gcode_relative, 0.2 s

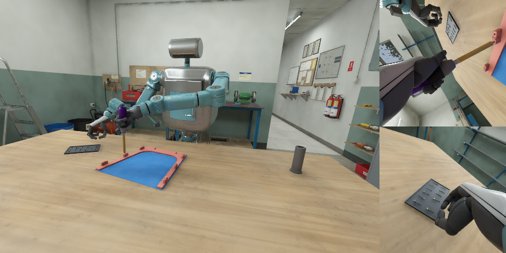R 571 -301 33, 21 21 -95, 72 -69 1, 0, tips 18 36 106, 19 57 108, 6 44 74. L 679 -52 163, 92 -1 -38, 3 100 4, 0, tips 66 -96 79, 21 -31 78, 5 -28 64. Base. Camera 1193 523 353, -89 -39 -24, -41 91 4

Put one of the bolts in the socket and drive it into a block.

T2 G91 G1 X0.8 Y-1.2 Z0.4 A0.0 B0.0 C0.0 S0.5
